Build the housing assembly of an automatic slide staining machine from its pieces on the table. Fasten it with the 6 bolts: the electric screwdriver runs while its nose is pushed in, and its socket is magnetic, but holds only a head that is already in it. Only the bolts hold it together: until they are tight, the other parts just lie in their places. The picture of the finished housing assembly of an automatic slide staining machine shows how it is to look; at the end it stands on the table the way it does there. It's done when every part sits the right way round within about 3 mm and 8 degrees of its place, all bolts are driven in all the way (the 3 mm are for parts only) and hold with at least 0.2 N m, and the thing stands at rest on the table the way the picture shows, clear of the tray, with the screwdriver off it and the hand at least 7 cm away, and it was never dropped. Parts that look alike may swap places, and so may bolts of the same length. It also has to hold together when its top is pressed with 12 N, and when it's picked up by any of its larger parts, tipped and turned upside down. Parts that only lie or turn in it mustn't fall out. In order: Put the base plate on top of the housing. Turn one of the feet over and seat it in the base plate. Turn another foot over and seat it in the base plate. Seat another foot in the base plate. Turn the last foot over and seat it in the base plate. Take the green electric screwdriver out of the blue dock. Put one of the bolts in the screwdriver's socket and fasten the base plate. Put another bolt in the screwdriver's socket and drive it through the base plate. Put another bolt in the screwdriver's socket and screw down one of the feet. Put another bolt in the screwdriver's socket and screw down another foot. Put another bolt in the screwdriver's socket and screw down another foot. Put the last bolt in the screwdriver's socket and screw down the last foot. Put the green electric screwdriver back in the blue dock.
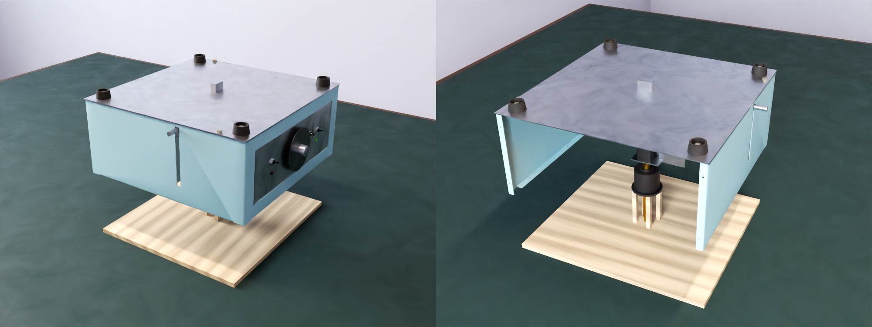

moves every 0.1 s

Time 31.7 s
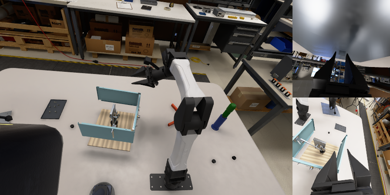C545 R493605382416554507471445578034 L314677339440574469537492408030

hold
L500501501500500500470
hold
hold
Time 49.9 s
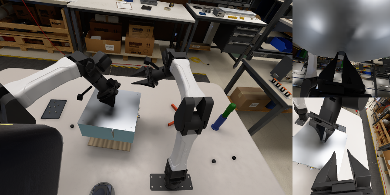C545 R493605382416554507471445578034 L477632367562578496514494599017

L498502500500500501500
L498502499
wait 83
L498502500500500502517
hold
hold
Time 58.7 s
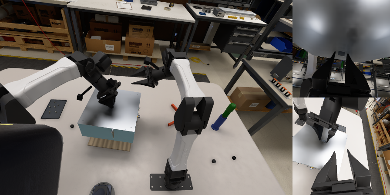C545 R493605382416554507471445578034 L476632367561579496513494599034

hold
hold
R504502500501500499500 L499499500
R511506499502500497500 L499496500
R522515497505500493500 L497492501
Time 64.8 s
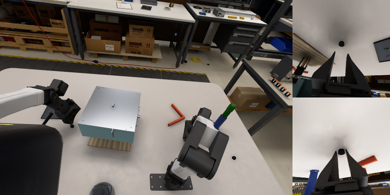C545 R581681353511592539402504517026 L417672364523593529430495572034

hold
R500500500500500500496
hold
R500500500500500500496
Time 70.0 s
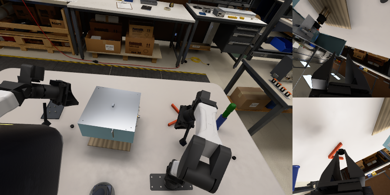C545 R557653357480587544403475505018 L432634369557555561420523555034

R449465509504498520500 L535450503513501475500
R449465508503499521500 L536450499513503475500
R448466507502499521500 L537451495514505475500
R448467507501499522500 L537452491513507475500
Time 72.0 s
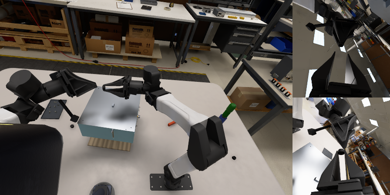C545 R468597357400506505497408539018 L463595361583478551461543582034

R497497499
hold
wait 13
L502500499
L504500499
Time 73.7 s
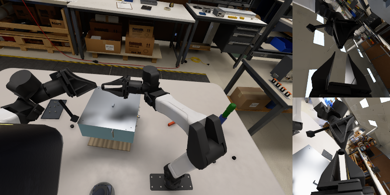C545 R467596357400503504499409541018 L463595361583478551461543582034

L507501499500501499500
L509502499
L510502500
L509501500
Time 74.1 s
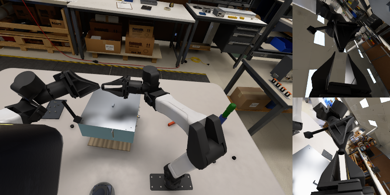C545 R467596357400503504499409541018 L466596360583477550462543582034

L508501501
L506500502
L504500502
hold
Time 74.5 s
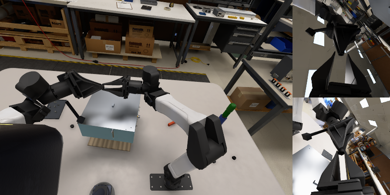C545 R467596357400503504499409541018 L469596361583478550462543582034

L501499500
L501499500501500500496
hold
L500499501501500500496
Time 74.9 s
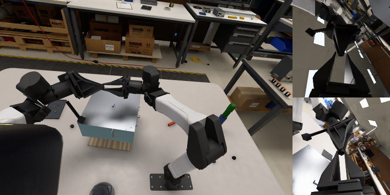C545 R467596357400503504499409541018 L469596361583478550462543582030

hold
L500499500501500500496
hold
L500499500500500500496
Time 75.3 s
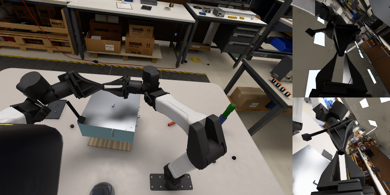C545 R467596357400503504499409541018 L469596361583477550462543582023

hold
L501499499501500500496
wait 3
L499499501501499500496
hold
hold
L500499500
hold
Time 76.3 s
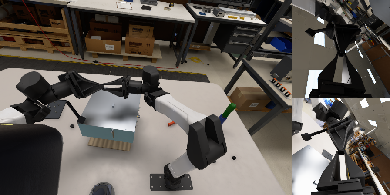C545 R467596357400503504499409541018 L469596361583477550462543582018

hold
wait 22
R500500500500499500514
hold
hold
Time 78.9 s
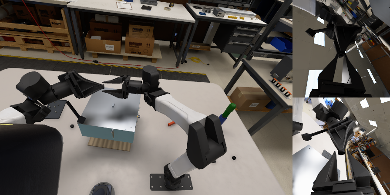C545 R467596357400503503499409541032 L469596361583477550462543582018

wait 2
R503500500 L498499500
R506501501500500500500 L495498500
R514504501499500499505 L491500498500499502500
R524507500498501499500 L487503497498499504500
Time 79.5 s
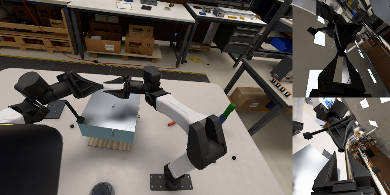C545 R468596357400503503499409542032 L468596361583477551462543582018

R536513499497502497500 L485509497495498509500
R545518497496504496497 L486514497492497514500
R550523498497507495500 L489521497489496518500
R552527500498511494500 L493526496487496522500
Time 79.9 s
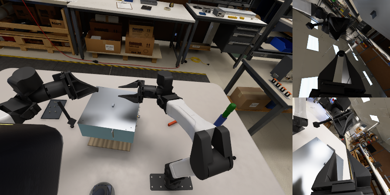C545 R485602358401508509496411546034 L463601359583496555452544576018

R551529503501515493500 L494531495486496525500
R551531506504518492500 L493533491486497528500
R550535508507520490500 L490534488487498530500
R550538510508521487500 L488532486488500531500
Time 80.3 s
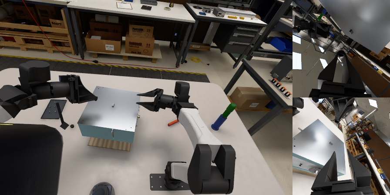C545 R504614361407517531497409542034 L460613356576535555435538565018

R551539510508521484500 L485529485489502532500
R553540510508521481500 L483527483490504533500
R553539508507519479500 L480523483491505533500
R555539506506518477500 L479519484492507532500
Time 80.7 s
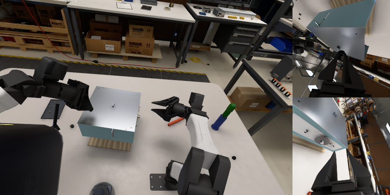C545 R523629365424532557486407534034 L454623350556570544425519564018

R555538501504516476500 L481514487494507530500
R555538497502514474500 L483510490495508529500
R554537493500512474500 L487506494497506523500
R553535490498510474500 L492503496498505516500
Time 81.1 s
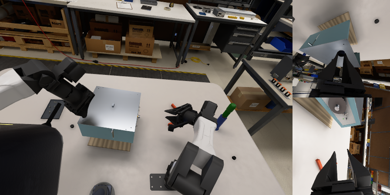C545 R544643366450549571463414534034 L448627345530589533429498570017

R553534486495508474500 L496501498499502509500
R554533482493507474500 L499501500499501504500
R554531478492505474500
R554528473490503475500
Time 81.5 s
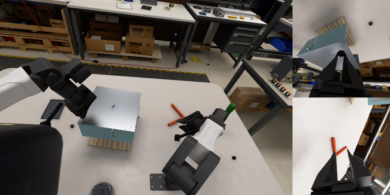C545 R564655360477566571440433543034 L447628345524592531430494571017

R553525470488502477500
R552522467487501478500
R552519463486500479500
R550516461485499481500
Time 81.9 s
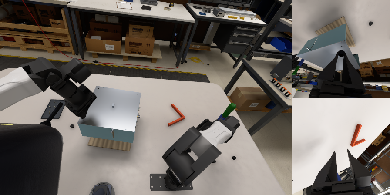C545 R584664349500580561424461552034 L447628345524592531430494571017

R549514458484498482500
R548512457483498484500
R546508457483498486500
R543506459484498487500
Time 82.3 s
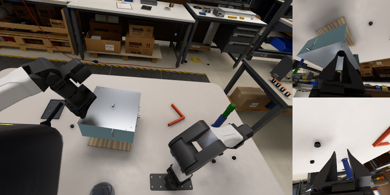C545 R601668336516587546418486555034 L447628345524592531430494571017

R534504467488498490500
R524503476491498494500
R514501487495499497500
R507500494
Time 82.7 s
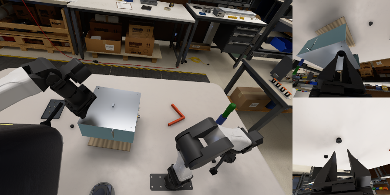C545 R614669325526591533416505554034 L447628345524592531430494571017

hold
hold
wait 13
L499501500
L499502499
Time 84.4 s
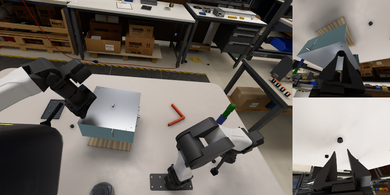C545 R614669325527591533416505554034 L447628345524592531430494571017

L499505498
L499509498
L499510498
L499509498
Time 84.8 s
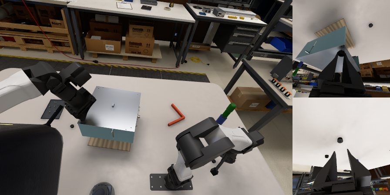C545 R614669325527591533416505554034 L447631344524592531431494572017

L500507499
L500505500
L500503501
hold
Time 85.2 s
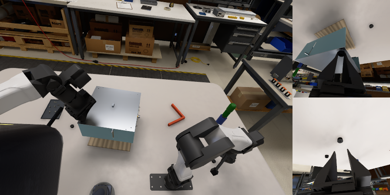C545 R614669325527591533416505554034 L447632344524592531430494572017

L500501500500500500514
hold
hold
L501501501
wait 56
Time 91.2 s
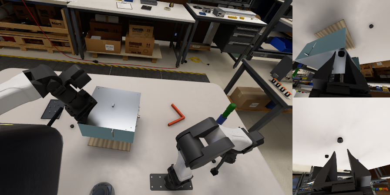C545 R614669325527591533416505554034 L447633344524592531431494572031

R500503500500499500500 L500499500
R500506500499498500500 L500497500
R500511500499497501500 L500493501
R501516499498495501500 L501490501
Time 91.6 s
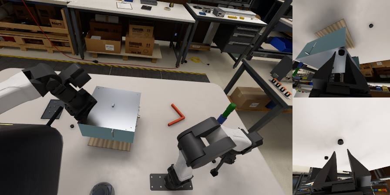C545 R614671325526591533415505552034 L447632344524592531430494572031

R501519500498494501500 L501488500
R500519500498495501500 L500488499
R500516500 L499490499
R500512500 L499492500
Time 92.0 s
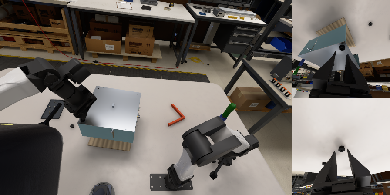C545 R614679325522592532412505546034 L447627344524592531430494572031

R500508500500499500500
R500506500
R500503501
R500501501
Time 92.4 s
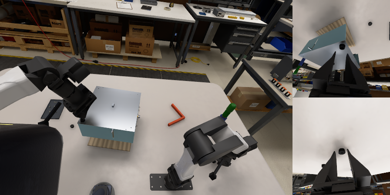C545 R614680325522592532411505546034 L447626344524592531430494572031

hold
R500500500500500500496
hold
R500500501500500500496
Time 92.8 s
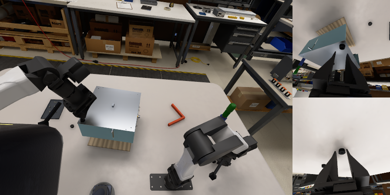C545 R614680325522592532411505546026 L447626344524592531430494572031

hold
R500500500500500500496
hold
R500500500500500500496
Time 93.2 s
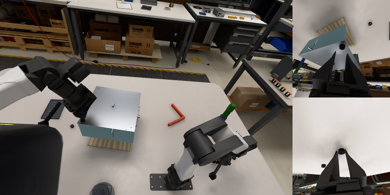C545 R614680325522592532411505546022 L447626344524592531430494572031

hold
R500500500500500500496
hold
R500500500500500500496
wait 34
L500500499500500500505
R500498501 L502498497501501499500
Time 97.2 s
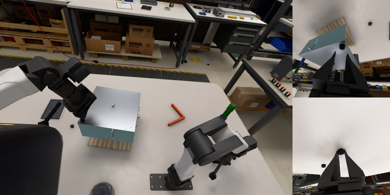C545 R614680325522592532411505546018 L447626344524592531430494572031

R500494501 L503495494503504497500
R498485503501499500500 L508489489508509492497
R494475506503497499500 L512484483513513488500
R487466512507495499500 L516480477517516484500
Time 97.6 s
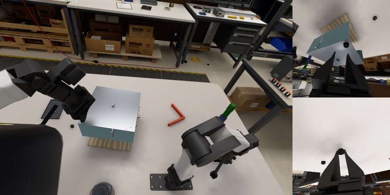C545 R613675326522592534411505545018 L449623340535586537437492577033

R479460518510493498500 L517478475519518482500
R472459525513491498500 L518476473520518481500
R467460530515490498500 L517474473520517480500
R462463534516490498500 L517473472519515478500
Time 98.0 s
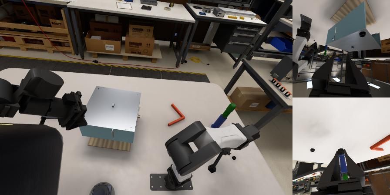C545 R605662332520586547407501537018 L456615332559567545452485586033

R459467536516490499500 L517472471518514476500
R457471536516490501500 L518470470516511474500
R455474535516489503500 L519468470513508472500
R453476533516489505500 L516466469507503470500
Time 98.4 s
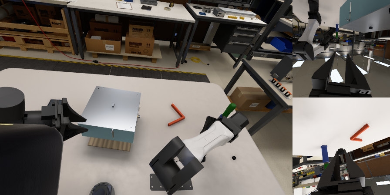C545 R588649347511572568403493522018 L464603320585529544461478589033

R450478532515489507500 L514466468501500469500
R448480528514489509500 L511472470494497471500
R446481525514488510500 L508478471489494474500
R444483520513488512500 L505486476487494480500
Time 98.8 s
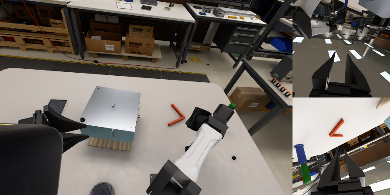C545 R568641357492559581402480505018 L469592308589497546454497589033

R442485517511487514500 L502491482488495486500
R440485513509486516500 L501495489492497492500
R440484510508486517500
R439482504507486518500
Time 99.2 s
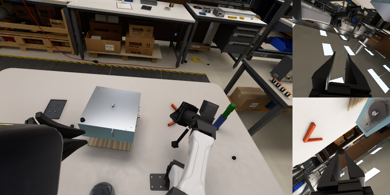C545 R549636361471546584408463488018 L470590303586491551450512586033

R438481499505485519500
R438481494503484520500
R437481490501484521500
R439481484499484521500
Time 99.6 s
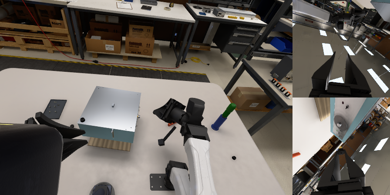C545 R523629359442530576427440467018 L470590303586491551451513586033

R441481479497483521500
R444480474494483522500
R447479469492483522500
R450478465490482522500
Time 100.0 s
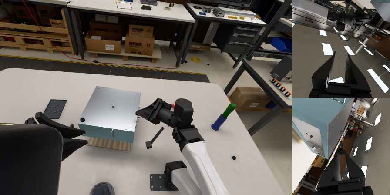C545 R502621349421516559454421460018 L470590303586491551451513586033

R454477461489482521500
R459475459487481521500
R463473456486481521500
R467472454484481520500
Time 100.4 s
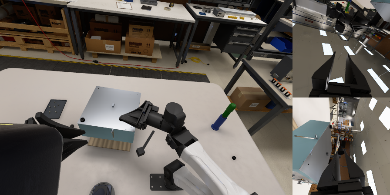C545 R486612333407500537487406467018 L470590303586491551451513586033

R471471452482481519500
R476470451480480519500
R481469453478480518500
R485470457477481516500
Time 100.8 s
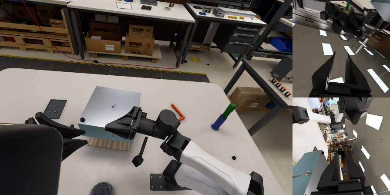C545 R478601315402484514515401493018 L470590303586491551451513586033

R489470462477482514500
R492475470481485511500
R495482479486489507500
R497491488491494504500
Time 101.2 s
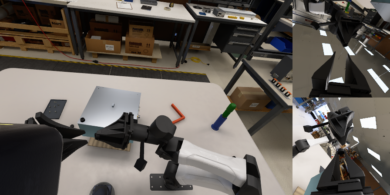C545 R475592303404473500526406522018 L470590303586491551451513586033

hold
R500498498
hold
hold
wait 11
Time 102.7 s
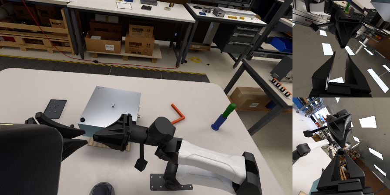C545 R474591302404472499527407527018 L470590303586491551451513586033

L502501501500500499500
L503502501
L505504502
L506505503
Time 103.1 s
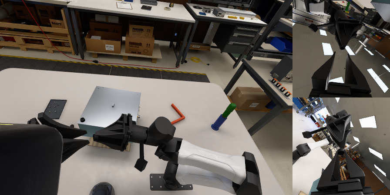C545 R474591302404472499527407527018 L471591303586491551451513586033

L507506503
L508505502
L507504502500500499500
L505502502
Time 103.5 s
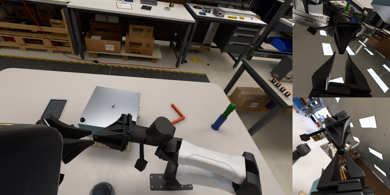C545 R474591302404472499527407527018 L474593305585490551450513586033

L504502502
L503500501
hold
hold
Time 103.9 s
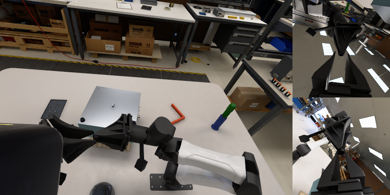C545 R474591302404472499527407527018 L474593305585490551450513586033

L500500500500501500496
hold
L500500500500500500496
L501500499499500500496
